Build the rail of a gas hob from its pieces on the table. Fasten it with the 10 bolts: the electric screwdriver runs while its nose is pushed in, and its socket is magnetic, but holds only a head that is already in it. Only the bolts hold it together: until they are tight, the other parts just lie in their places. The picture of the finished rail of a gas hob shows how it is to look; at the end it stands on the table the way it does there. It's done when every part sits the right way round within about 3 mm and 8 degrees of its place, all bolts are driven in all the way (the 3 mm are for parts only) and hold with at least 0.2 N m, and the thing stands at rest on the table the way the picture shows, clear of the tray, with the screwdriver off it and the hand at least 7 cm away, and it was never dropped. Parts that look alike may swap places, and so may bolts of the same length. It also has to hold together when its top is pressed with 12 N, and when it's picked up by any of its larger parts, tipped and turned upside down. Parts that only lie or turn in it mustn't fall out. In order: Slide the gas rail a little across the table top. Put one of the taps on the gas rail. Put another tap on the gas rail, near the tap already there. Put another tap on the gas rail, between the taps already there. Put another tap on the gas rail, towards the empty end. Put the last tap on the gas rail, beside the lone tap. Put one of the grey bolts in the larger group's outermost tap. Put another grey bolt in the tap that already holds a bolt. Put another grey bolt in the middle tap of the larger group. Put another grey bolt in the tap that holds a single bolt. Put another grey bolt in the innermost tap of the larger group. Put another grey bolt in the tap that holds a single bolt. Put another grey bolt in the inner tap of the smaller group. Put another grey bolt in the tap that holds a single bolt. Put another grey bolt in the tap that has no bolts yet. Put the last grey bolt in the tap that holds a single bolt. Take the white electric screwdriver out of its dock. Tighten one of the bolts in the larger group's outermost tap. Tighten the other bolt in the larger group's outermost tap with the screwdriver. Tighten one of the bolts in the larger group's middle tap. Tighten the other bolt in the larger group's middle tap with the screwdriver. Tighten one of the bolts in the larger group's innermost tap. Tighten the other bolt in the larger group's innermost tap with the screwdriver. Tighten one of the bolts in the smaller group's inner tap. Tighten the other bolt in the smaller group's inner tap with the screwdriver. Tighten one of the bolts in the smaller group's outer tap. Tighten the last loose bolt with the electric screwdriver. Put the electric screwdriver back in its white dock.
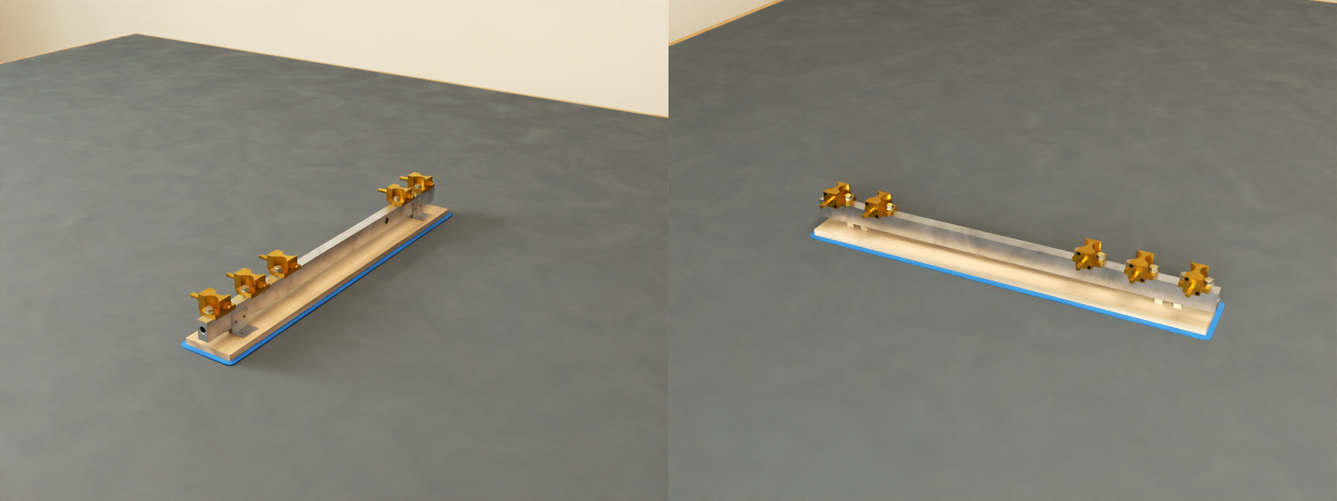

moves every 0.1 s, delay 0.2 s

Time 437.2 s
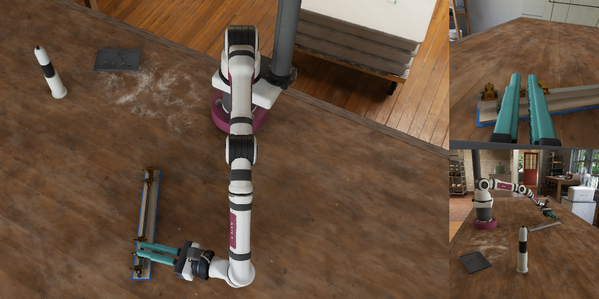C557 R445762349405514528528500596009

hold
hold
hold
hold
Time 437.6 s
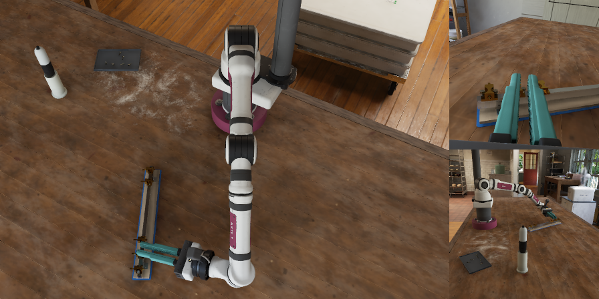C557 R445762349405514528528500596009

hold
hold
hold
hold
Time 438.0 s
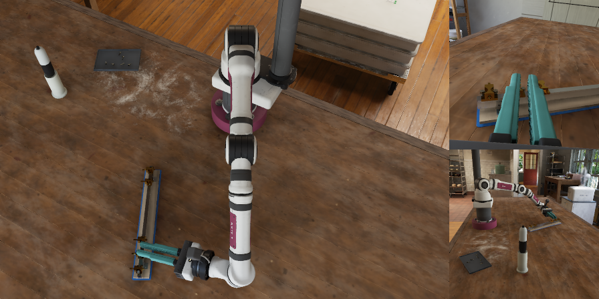C557 R445762349405514528528500596009

hold
hold
hold
hold
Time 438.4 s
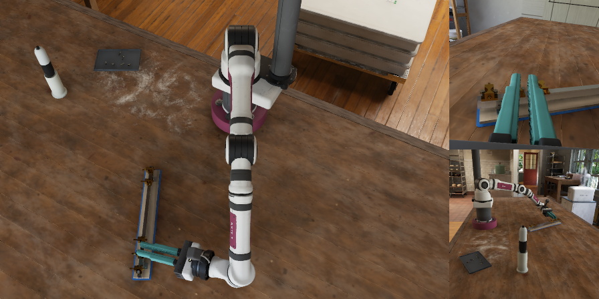C557 R445762349405514528528500596009

hold
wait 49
R500498500
R499495502
R498490507500502499500
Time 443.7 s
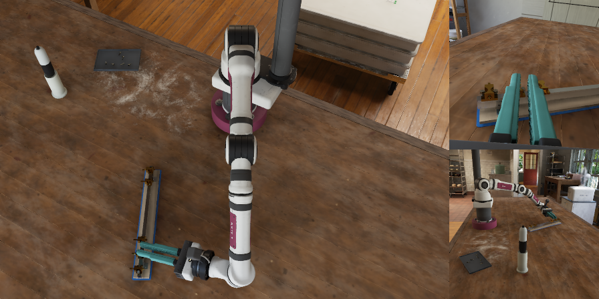C557 R445762349405514528528500596009

R496488513501504497500
R495490522502507494500
R494493532503511492500
R492496541503513490500
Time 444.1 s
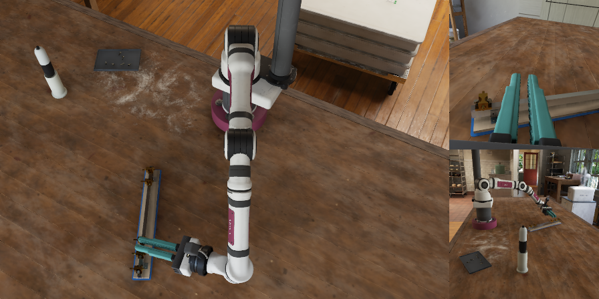C557 R444758354406516531531498595009

R490499546502515489500
R490501547501516489500
R491502546500515488500
R490503546499515488500
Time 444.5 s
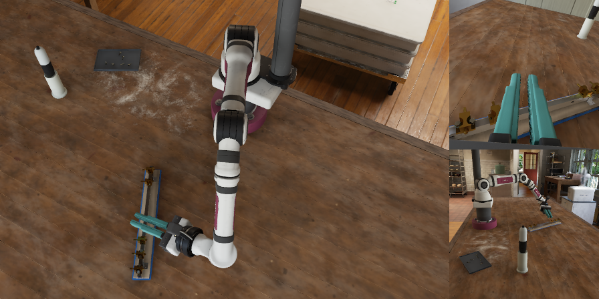C557 R440757372417528549548489587009

R490504547498515488500
R491504549497515489500
R491503550496515489500
R491503549495515489500
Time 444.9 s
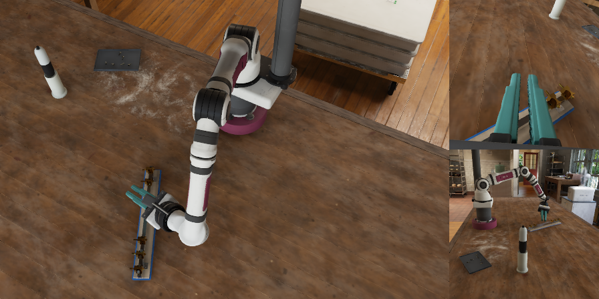C557 R435758392436543563562481576009

R491503548495515490500
R491503547494515491500
R491503547493515492500
R491503547492514493500
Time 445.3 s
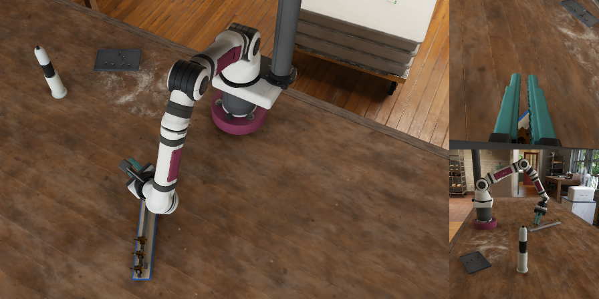C557 R431760414458556571574476563009

R492502547491514494500
R491502546491514494500
R490502546491514495500
R490502547490514497500
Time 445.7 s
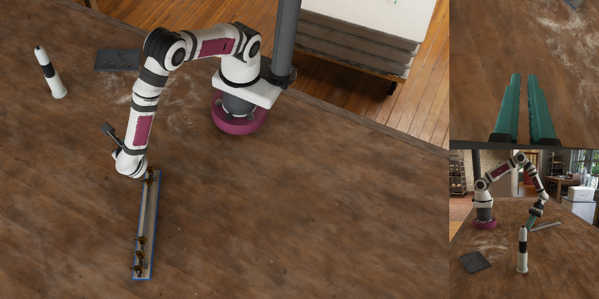C557 R427761434480569570584475549009

R490502547490514498500
R491500546490514498500
R491499545490514499500
R490501545490514501500
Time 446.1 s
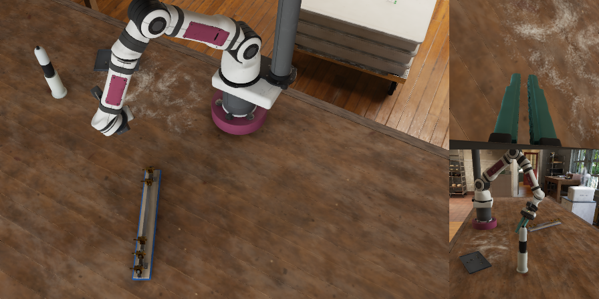C557 R423762458500581558592477532009

R491502546491514502500
R491501547491515503500
R491500548491515504500
R490500548492514505500
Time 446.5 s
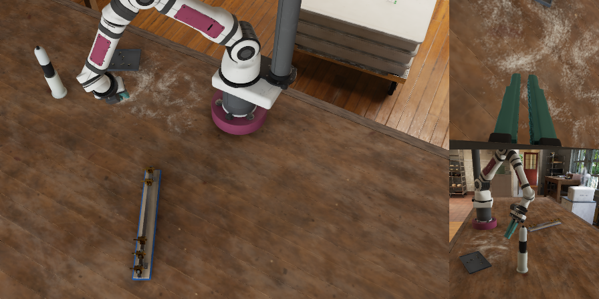C557 R420762475509589546597481516009

R489501548492515506500
R489502547493515507500
R489502547494515507500
R488501547494515508500
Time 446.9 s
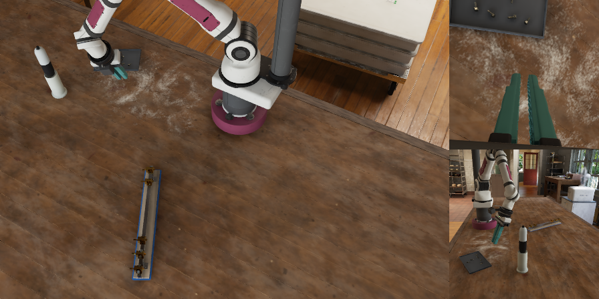C557 R416763496512595530599489495009

R487501548495515508500
R489502545496515508500
R491504540497513508500
R493507532499510507500
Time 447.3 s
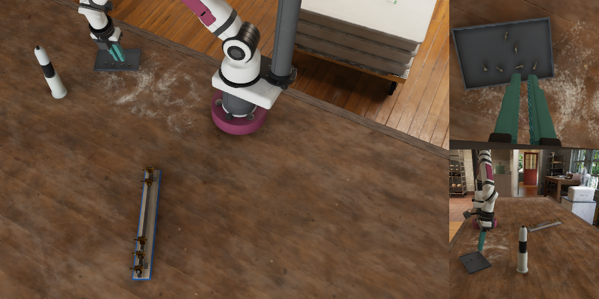C557 R411764516507598518596498473009

R495509523500507505500
R497509513500504503500
R498507506
R499503502
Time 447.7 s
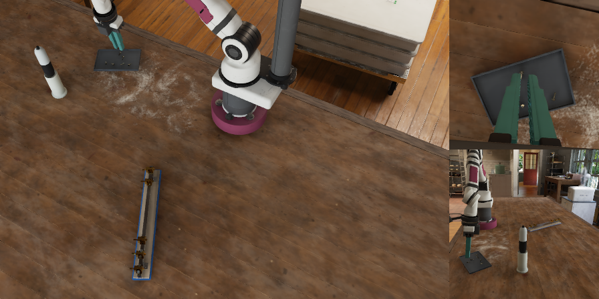C557 R409767528501599514591505459009

hold
hold
hold
hold
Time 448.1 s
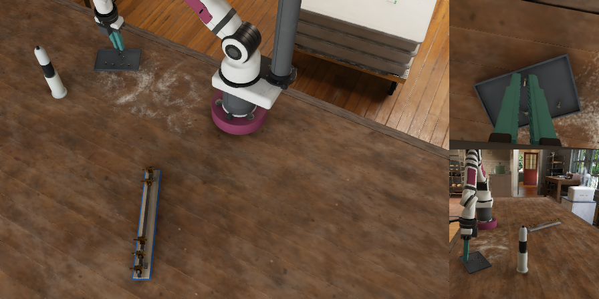C557 R408768529500599515591506459009

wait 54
R501502501
R501504502
R501505502500501500500
R502506502
R502506501
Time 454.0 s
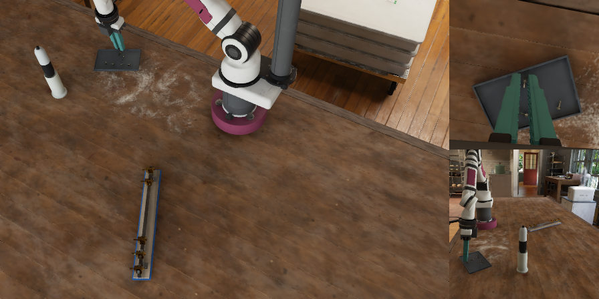C557 R409769529501599515591506459009

R501505500
R500504499
R500503499
hold
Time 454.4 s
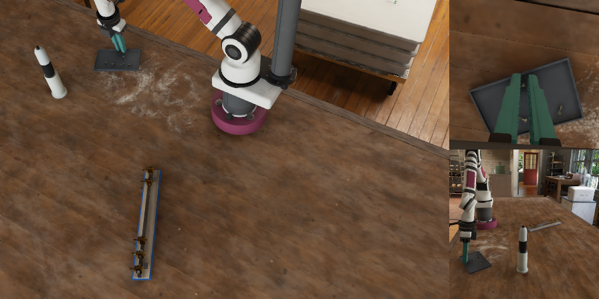C557 R409772529501599515591506458009

hold
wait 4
R500500500500500500503
R500500500500500500503
R500500500500500500503
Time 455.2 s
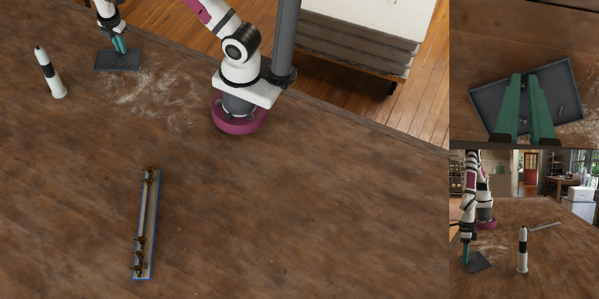C557 R409772529501599515591506458009

R500500500500500500495
hold
hold
R500500500500500500497
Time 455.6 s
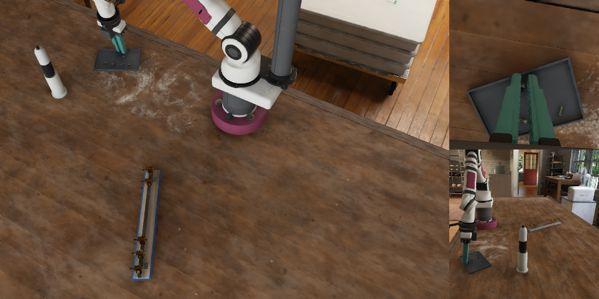C557 R409772529501599515591506458006

hold
hold
R500500500500500500508
hold
hold
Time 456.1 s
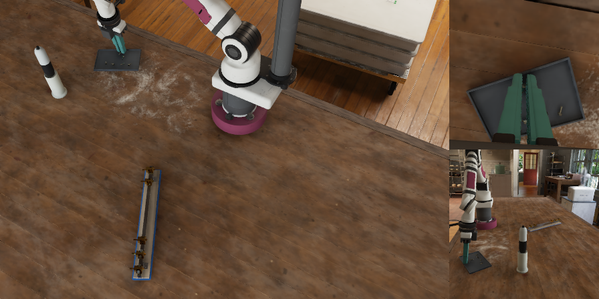C557 R409772529501599515591506458005

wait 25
R500499500
R500496500
R501493497500500499500
R501490493501498498500
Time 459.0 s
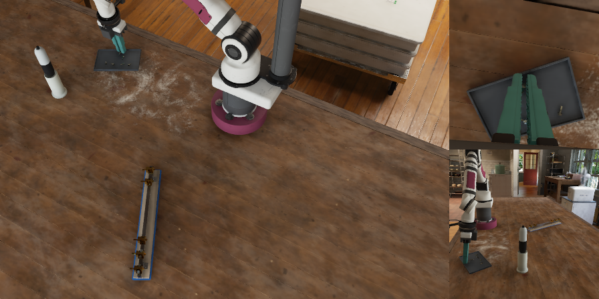C557 R409771529500599515591506458005

R503488484502495495500
R505489473503491492500
R507492463504488490500
R510495457506486489500
